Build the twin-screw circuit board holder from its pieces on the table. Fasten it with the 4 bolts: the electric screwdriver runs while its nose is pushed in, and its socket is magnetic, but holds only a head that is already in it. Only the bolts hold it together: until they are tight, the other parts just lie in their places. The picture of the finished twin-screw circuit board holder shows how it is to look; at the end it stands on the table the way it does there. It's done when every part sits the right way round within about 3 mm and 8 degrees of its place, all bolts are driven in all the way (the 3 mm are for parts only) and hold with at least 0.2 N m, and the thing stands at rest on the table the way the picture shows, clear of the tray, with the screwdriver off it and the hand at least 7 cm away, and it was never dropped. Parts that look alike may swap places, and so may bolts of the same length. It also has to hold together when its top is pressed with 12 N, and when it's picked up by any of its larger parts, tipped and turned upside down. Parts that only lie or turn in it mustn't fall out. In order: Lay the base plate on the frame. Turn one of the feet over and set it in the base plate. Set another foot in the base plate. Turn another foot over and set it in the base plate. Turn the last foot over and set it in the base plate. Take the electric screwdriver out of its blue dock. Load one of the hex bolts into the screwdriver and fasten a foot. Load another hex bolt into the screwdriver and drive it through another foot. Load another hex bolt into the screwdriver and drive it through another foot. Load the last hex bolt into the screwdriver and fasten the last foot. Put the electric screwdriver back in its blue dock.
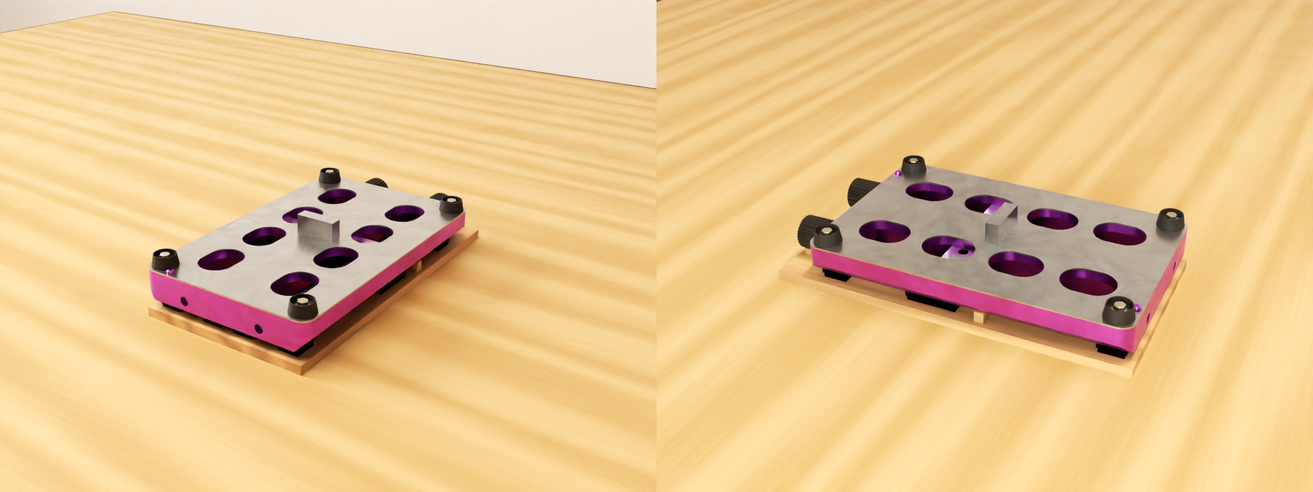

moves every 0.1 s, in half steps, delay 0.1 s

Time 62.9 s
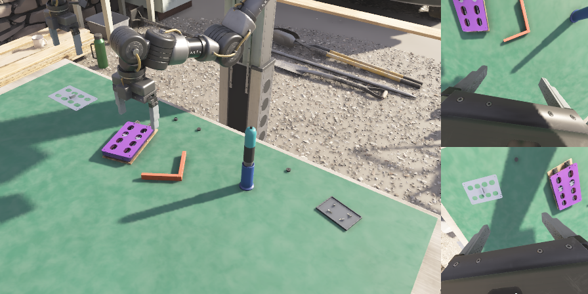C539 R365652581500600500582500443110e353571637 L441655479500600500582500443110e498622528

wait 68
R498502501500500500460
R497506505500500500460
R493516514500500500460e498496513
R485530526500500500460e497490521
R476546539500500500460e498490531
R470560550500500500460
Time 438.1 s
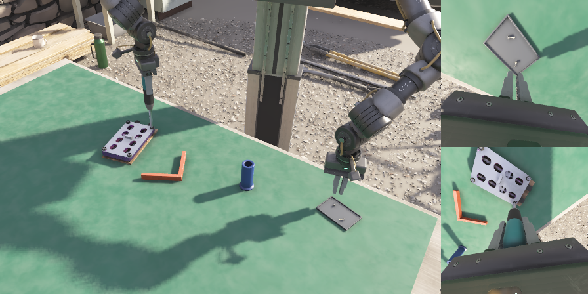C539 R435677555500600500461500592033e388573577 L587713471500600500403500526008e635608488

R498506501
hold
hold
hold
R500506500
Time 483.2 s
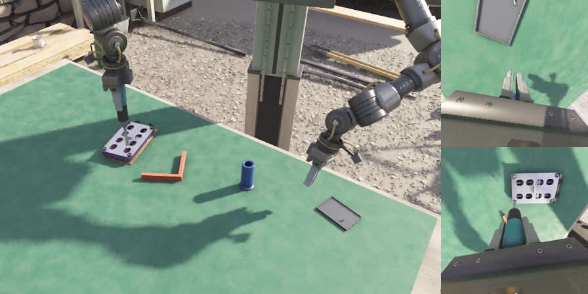C539 R421668516500600500512500599033e393565558 L566707469471594482445469422007e643619500

L582528436537426473500
L575528443530432474500
L561524455521444476500
L540518470514462483500
L522510483506478489500
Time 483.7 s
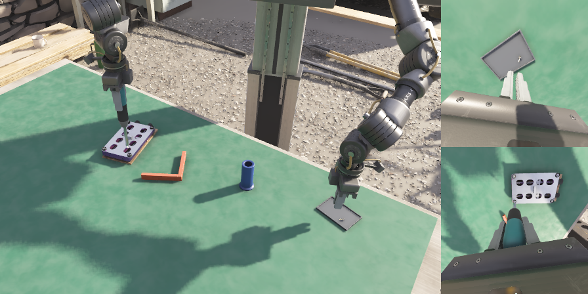C539 R421668516500600500512500599033e393564558 L584712455497600498494498400007e630617492

hold
hold
hold
hold
hold
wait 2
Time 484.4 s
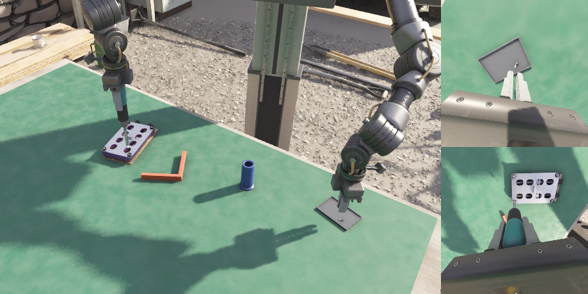C539 R421668516500600500512500599033e393565558 L586713453501600500500500400007e626616491

hold
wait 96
R501498502
R503504500
R503510500
R502520499
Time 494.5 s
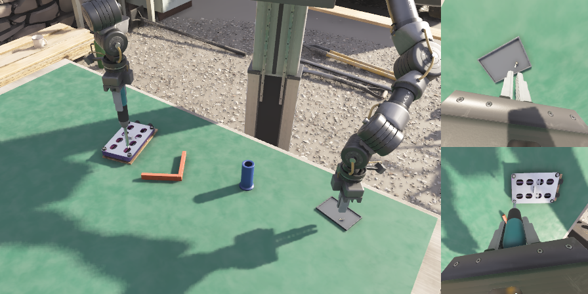C539 R422668516500600500512500599033e393565558 L586713454500600500500500400007e626616491

R500524500
R500524500
R503518500
R501512502
R501508502
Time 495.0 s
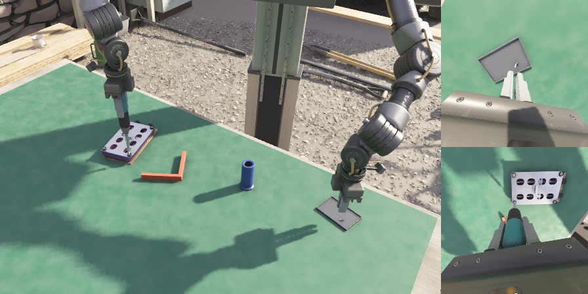C539 R422674516500600500512500599033e394569556 L586713453500600500500500400007e626616491

R501504502
R503502500
hold
hold
hold
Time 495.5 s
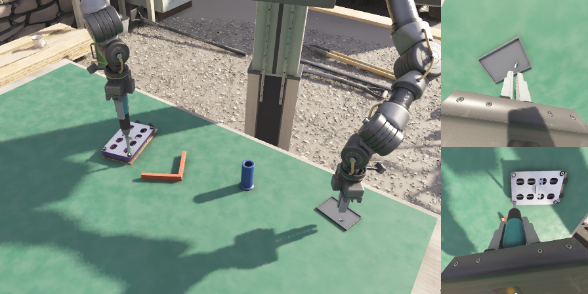C539 R422676516500600501512500599033e394569556 L586713453501600500500500400007e626616491

hold
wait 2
R500498500
R502500499
hold
R502500499
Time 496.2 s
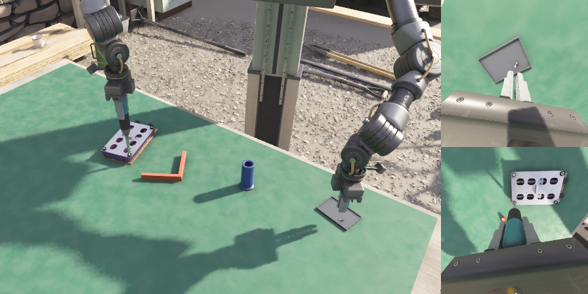C539 R422676516500600500512500599033e394569556 L586713453500600500500500400007e626616491

R500500497
R500500497
R500500497
R500500500
R501498504
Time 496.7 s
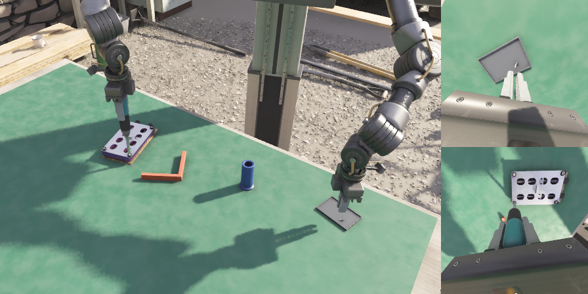C539 R422676515500600501512499599033e395570555 L586713454500600500500500400007e626616491

R502498509
hold
hold
R500498497
R501498492
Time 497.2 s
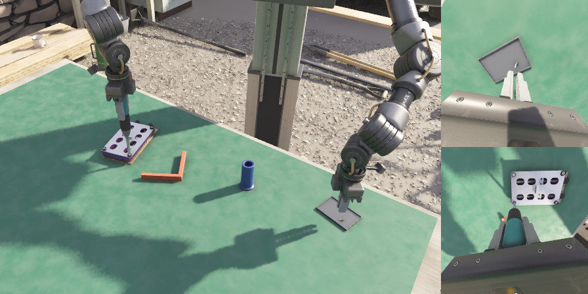C539 R422677516499600500512500599033e394570556 L586713454500600500500500400007e626616491

R501498492
hold
R501500502
R500500506
hold
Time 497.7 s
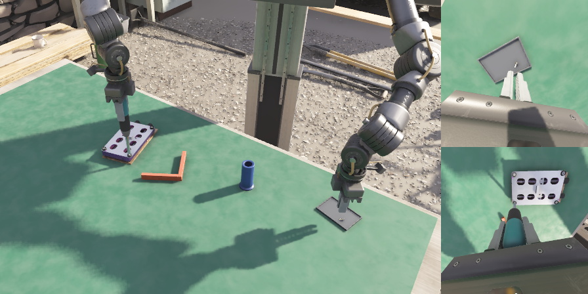C539 R422677515499600501512499599033e395570555 L586713453500600500500500400007e626616491

hold
hold
hold
hold
hold
R501504502
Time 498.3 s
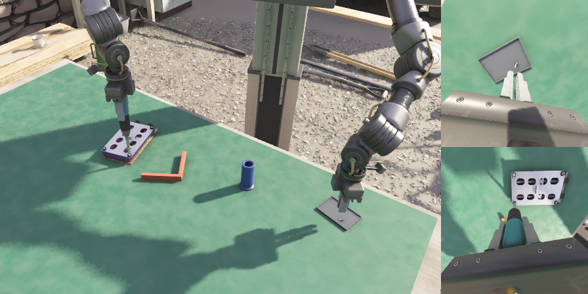C539 R422677516500600501512500599033e394570556 L586713453500600500500500400007e626616491

hold
R501506502
R500506500
hold
R500506500
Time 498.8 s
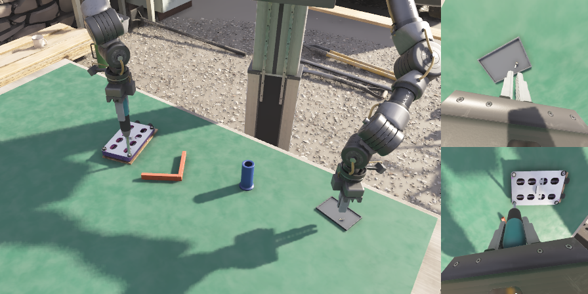C539 R422677516499600500512500599033e395570555 L586713454500600500500500400007e626616491

hold
hold
R500506500
R500508500
hold
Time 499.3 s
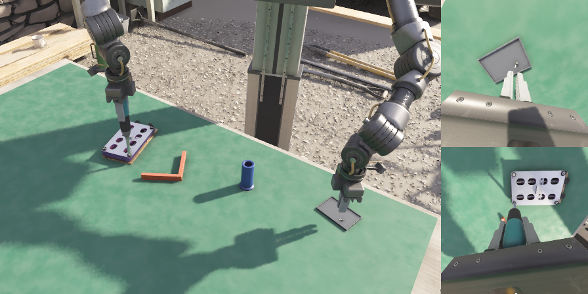C539 R422677516499600501512499599033e395571555 L586713454500600500500500400007e626616491

hold
hold
R501508502
hold
hold
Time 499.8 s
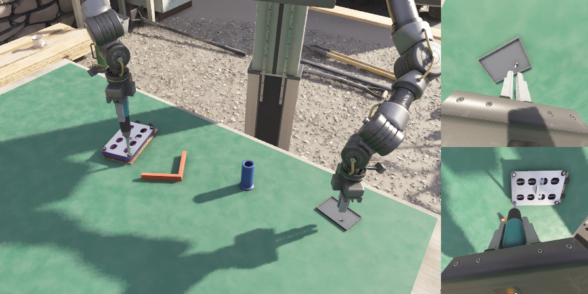C539 R422678516499600501512499599033e395571555 L586713454500600500500500400007e626616491

hold
hold
hold
hold
Re494562542
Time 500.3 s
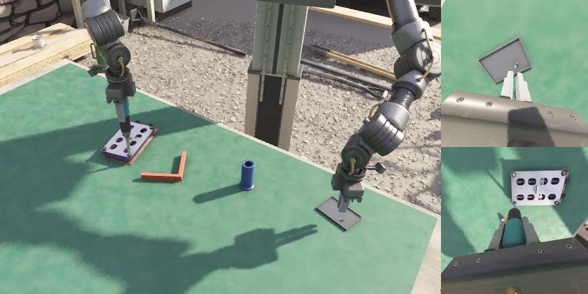C539 R422678516499600501512499599033e395571555 L586713454500600500500500400007e626616491

hold
R497508503
hold
hold
hold
